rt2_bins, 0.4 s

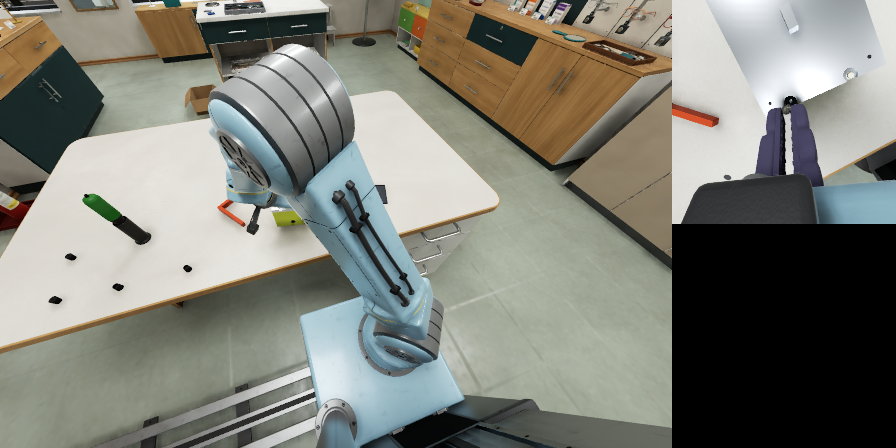R 489 205 887, 43 -19 -88, -43 -90 -2, 6. Base. Camera 9 163 1407, 55 -17 -81, -30 -95 0

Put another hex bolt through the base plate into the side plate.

0 128 128 126 128 128 128 255 128 128 128
